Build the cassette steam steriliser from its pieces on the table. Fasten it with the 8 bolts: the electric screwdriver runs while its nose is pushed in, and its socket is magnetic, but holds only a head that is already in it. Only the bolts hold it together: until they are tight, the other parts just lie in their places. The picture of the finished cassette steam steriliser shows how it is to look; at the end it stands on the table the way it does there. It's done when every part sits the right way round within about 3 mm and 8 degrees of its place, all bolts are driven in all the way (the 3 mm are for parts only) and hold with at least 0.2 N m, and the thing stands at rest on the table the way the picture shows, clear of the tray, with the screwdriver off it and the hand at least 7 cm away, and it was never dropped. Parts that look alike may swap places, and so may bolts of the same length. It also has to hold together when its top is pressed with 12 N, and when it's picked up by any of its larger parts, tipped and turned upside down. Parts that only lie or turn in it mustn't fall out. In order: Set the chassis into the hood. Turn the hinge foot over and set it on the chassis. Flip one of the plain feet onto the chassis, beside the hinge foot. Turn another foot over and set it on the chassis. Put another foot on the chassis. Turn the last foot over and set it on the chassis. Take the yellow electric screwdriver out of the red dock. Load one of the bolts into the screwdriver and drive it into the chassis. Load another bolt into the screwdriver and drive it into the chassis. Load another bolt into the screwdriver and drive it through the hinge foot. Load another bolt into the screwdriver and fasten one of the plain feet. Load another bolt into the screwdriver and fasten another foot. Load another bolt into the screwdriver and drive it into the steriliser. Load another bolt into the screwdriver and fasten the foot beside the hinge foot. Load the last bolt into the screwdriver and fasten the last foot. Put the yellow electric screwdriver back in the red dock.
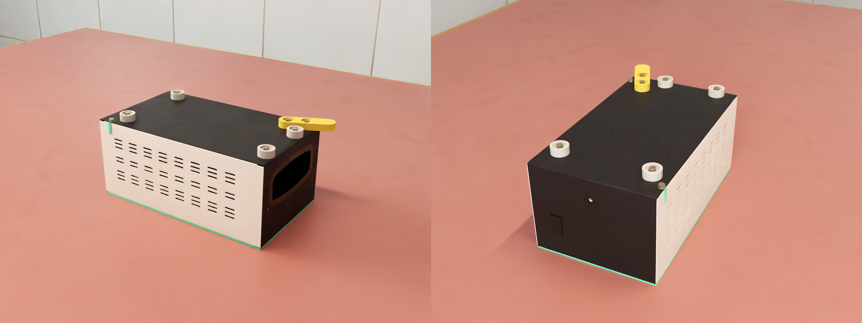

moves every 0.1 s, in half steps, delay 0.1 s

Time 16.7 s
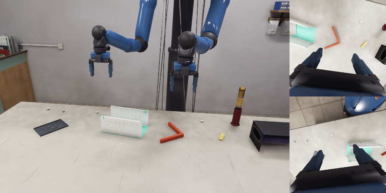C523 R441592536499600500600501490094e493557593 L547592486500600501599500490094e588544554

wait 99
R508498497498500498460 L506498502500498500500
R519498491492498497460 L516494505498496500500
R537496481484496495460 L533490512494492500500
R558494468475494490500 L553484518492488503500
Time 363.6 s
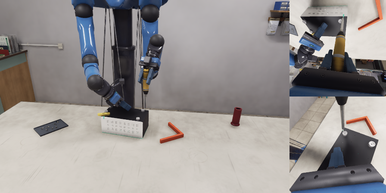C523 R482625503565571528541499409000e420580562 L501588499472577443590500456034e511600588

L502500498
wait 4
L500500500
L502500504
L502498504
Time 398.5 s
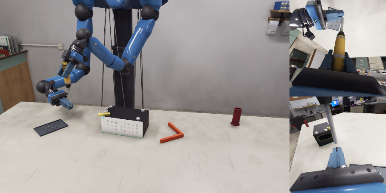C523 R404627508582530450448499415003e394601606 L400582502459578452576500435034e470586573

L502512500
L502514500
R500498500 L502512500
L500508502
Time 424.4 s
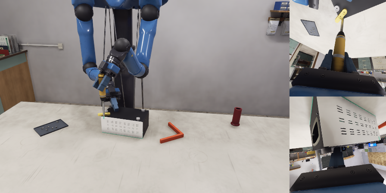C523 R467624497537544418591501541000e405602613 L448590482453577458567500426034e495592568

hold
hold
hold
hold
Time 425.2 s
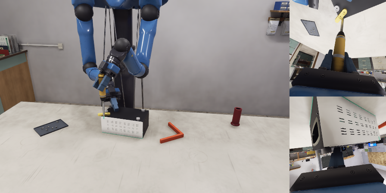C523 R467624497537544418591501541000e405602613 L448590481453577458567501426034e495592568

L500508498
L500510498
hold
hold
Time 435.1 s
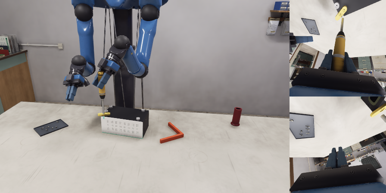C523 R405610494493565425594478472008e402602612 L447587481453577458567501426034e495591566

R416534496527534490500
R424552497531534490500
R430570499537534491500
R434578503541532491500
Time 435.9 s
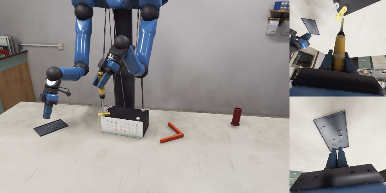C523 R374637493479595475566495425008e397597587 L447587481453577458567500426034e495591566

R490544503510506499500
R498530502
R500516500500500500500
R500508500
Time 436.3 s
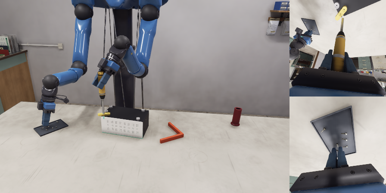C523 R372646493479596483562500422008e396594582 L447587481453577458567501426034e495591566

hold
hold
hold
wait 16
R500502498
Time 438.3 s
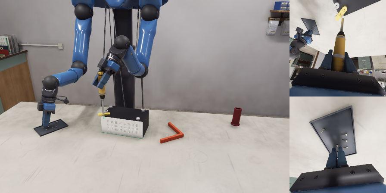C523 R372647493479596483562500422008e396594582 L447587481453577458567501426034e495591566

R500506494
R500506494
R500506498
R500506502
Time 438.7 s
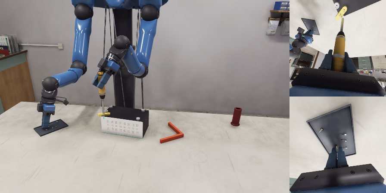C523 R372648492479596483562500422008e395594580 L447587481453577458567501426034e495591566

R500504502
R500504502
R500504502
R500504500
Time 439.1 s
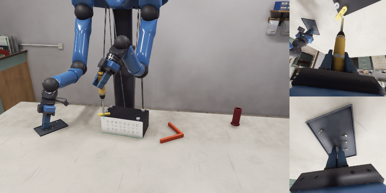C523 R372650492479596483562500422008e395594581 L447587481453577458567501426034e495591566

R500504500
R500500500
hold
hold
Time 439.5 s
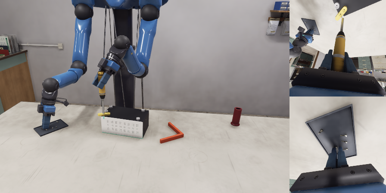C523 R372650492479596483562500422008e395594581 L447587481453577458567500426034e495591566

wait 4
R500500502500500500497
hold
hold
hold
R500500500500500500503
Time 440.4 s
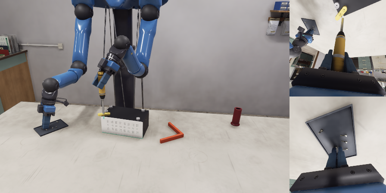C523 R372650492479596483562500422003e395594581 L447587481453577458567501426034e495591566

hold
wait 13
R500496500 L500496500
R500488500 L500492500
R500478502498502498500 L494488502
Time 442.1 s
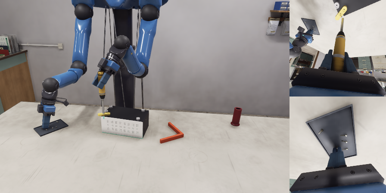C523 R372649492479596483562500422003e395594581 L447586481453577458567501426034e495591566

R504466504496504494500 L483482509500498500500
R511460507493508486500 L467478518
R521462509488516475500 L448478526500496500500
R531468512485526461500 L432480533500494500500
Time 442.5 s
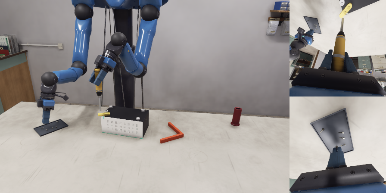C523 R374642493486597480558491419003e395595582 L442583483453577457568501427034e492590565

R541476519482534445500 L420482538500494500500
R550480523481538435500 L416486538500496500500
R556480524487540429500 L416486538500496500500
R556478524495540424500 L418486538500494500500
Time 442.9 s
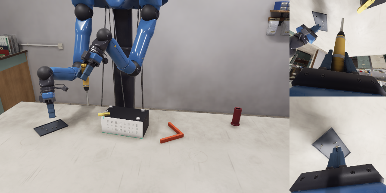C523 R383637497520592467524462411003e393598590 L424580491455578455571500430034e483589567

R552478524501538424500 L418488538500494500500
R550478527507536423500 L422492537500494500500
R548476527513532423500 L432496533
R544476523515528425500 L446504526500496500500
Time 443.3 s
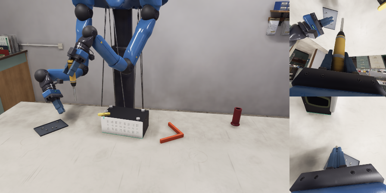C523 R395632503558569457474465410003e393600600 L406578499458578453574500433034e473586570

R540478521515522431500 L465512516
R533480518514516443500 L483516509
R523484512511512461500 L494514504
R515490507506506476500 L500510502
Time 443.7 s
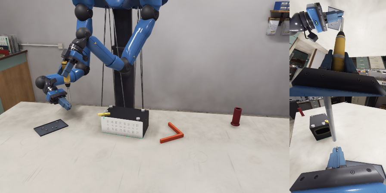C523 R402627507577542452450494414003e394601605 L399581502459578452575500434034e469586573

R506496504
hold
R500498500500500500500
hold
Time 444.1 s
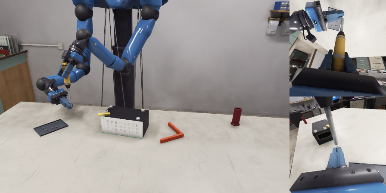C523 R403627508579537452448500415003e394601606 L399582502459578452575500434034e470586573

L502498500
hold
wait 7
L502504502
L504510504
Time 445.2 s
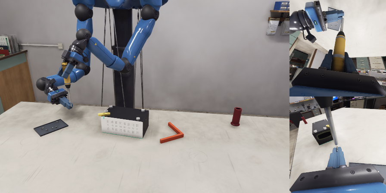C523 R403627508579537452448500415003e394601606 L399582502459578452575500434034e470586573

L502510504
L500508502
L500508502
L500506502
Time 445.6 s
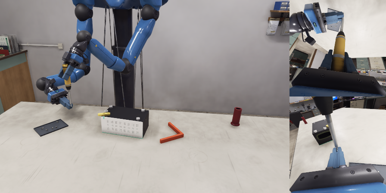C523 R403627508579537452448500415003e394601606 L400585502459578452575500434034e471587574

L500508502
R500496500498500498500 L502508502
R500496500493500490500 L502506500
R502494500489500483500
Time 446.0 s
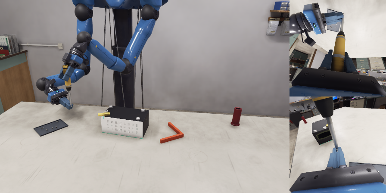C523 R403627508579537452448500415003e394601606 L400586502459578452575499434034e471588575

R502494500489502481500 L500504500
R502496500489502481500
R502496500487500481500
R502496498487498481500
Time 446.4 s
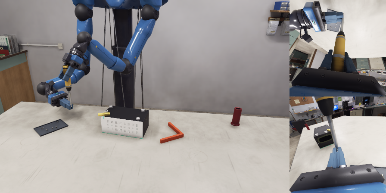C523 R404627508583522449447500415003e394601606 L400586502459578453575500434034e472588575

R502496498489500481500
R502496500489500479500
R502496500489500479500
R504496500489500483500 L502504502
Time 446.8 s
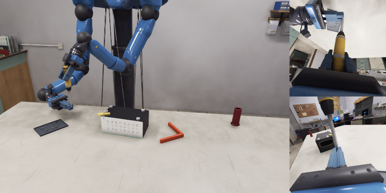C523 R404627507585505448448501415003e392601604 L400586502459578452575500434034e472588575

R502496500493500488500 L502508502
L502510500
L504510500
R502494502
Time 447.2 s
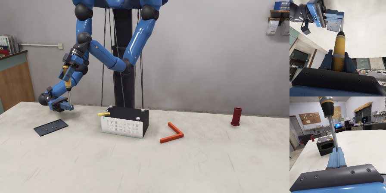C523 R405627507585496448448501415003e391601602 L400587502459578452575500434034e472588575

L502506502
R500496500498500500500
R500498500500500504500 L498506502
R500498502502500506500 L496506502
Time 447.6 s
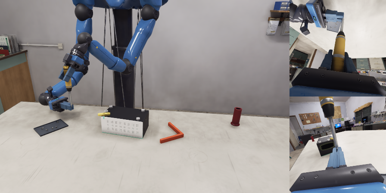C523 R405627507585496448448501415002e391601602 L400587502459578452575500434034e472588575

R500498502505500508500 L496506500
R498496500507500510500
R500496500505500508500 L500504500
L502504502
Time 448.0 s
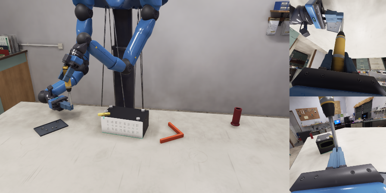C523 R404627507585504447447500415003e392601604 L400587502459578452576499434034e472588575

L504502502
R500496500498498496500 L502498502
R500496500498498494500 L502496502
R500498500495500492500 L500498502
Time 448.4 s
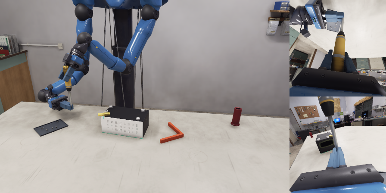C523 R405627507585504448448500415002e392601604 L400587502459577452575500434034e472588575

L500498502502500500500
hold
hold
L500498502500500500500
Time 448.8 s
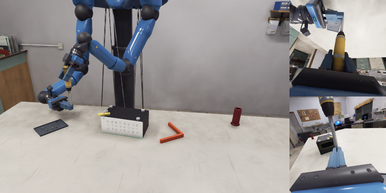C523 R405627507585501448448500415002e392601603 L400586502459577452575500434034e472588575

hold
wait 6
R502498502
hold
R502498500
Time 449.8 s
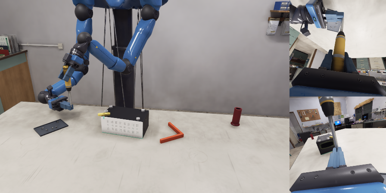C523 R405627507585501448448500415002e392601603 L400586502459578452575500434034e472588575

hold
hold
hold
R500498500500500500505
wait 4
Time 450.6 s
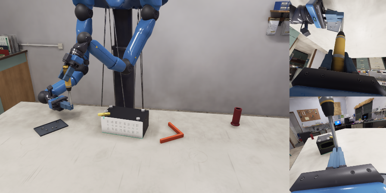C523 R405627507585501448448500415004e392601603 L400586502459578452575500434034e472588575

hold
hold
R502500502
hold
hold
R500498500
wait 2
L502496500
L502490500
L500484500
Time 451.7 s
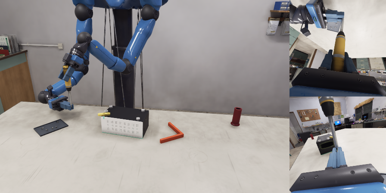C523 R405627507585501448448500415004e392601603 L400586502459578452575500434034e472588575

L500480500
L500478500
L500478500
L500482502
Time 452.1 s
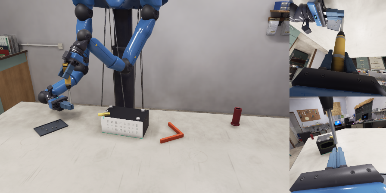C523 R405627507585501448448500415004e392601603 L400583502459578452575500434034e471587574

hold
hold
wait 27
L502494500
L502486500
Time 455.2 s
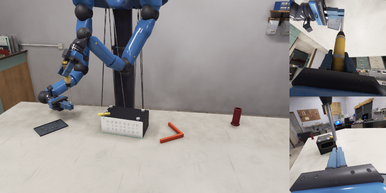C523 R405627507585501448448500415004e392601603 L400581502459577452575500434034e470586573

R504498500496498502497 L510480497500498500500
R510492501489496511500 L525478490500496500500
R520484501480494523500 L545482483500494500500
R532474500468488536509 L568490475500490500500
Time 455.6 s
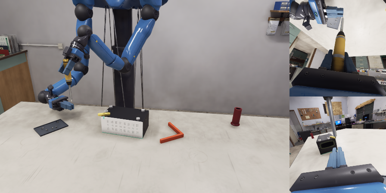C523 R406626507586502449449495414004e392601603 L403577501459578452576500436034e470585571

R540466501457484549500 L586500470500486500500
R546460501450482558500 L594506465500486500500
R550460499444480562500 L598508463500484500500
R554470496444480562497 L598508461498484500500
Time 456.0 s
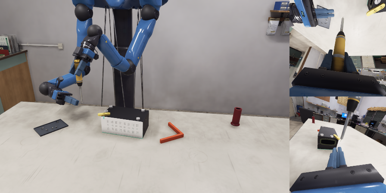C523 R414619507588519456469453418003e395601605 L420577494464577448582500443034e477588570

R558482496444480562500 L596508463498486498500
R560492496444478562500 L588510468500486500500
R564498496444478562500 L574514475500488500500
R564502494444480562500 L553516480500492498500
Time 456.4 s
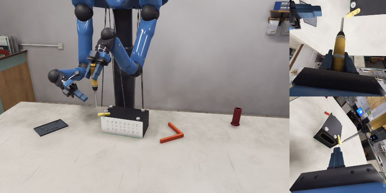C523 R427614506580542456514417446000e398602608 L441580486469577444588500452034e487591569

R562502492442480562500 L529516488500494500500
R560502492444480562500 L512514495
R562502492444480562500 L502510502
R561504490444480562500
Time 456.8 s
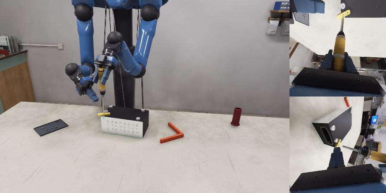C523 R441615504563556446561421489000e401602612 L449584483472577443590500456034e491592571

R561506488444480562500
R563510488444480562500
R559514488448482558500
R551516486455486547500
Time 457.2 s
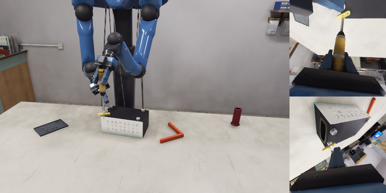C523 R456616501545555429589463528000e403603615 L449584483472577443590500456034e491593571

R541520487466488536500
R527520486481492521500
R515518487491498509500
R507514491
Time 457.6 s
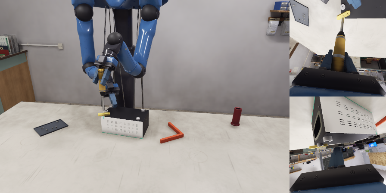C523 R465620498537547420591499541000e404602614 L449584483472577443590500456034e491593571

R504508496500500500500
hold
R500500500
hold
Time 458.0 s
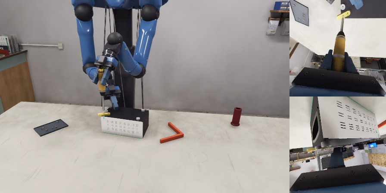C523 R467622497537546419591501541000e405602613 L449584483472577443590500456034e491593571

hold
hold
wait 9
R500504502
R500512502
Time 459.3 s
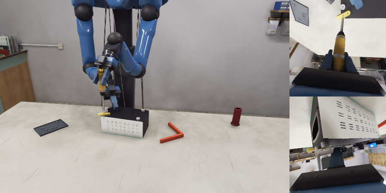C523 R467622497537546419591500541000e405602613 L449584483472577443590500456034e491593571

R500516502
R500514500
R500512500
R500516502
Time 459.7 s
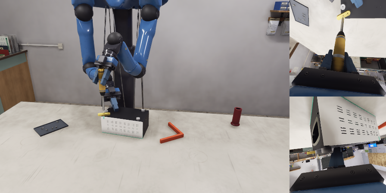C523 R467624497537545419591500541000e405602613 L449584483472577443590500456034e491593571

R498518502
hold
R498518500 L500500498
R498516500
hold
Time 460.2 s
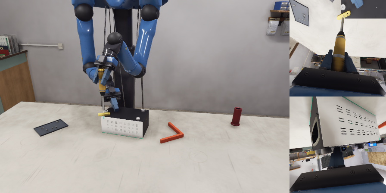C523 R467624497537544418591500542000e405602613 L449584484472577442590500456034e491593571

hold
hold
hold
hold
hold
R498514502
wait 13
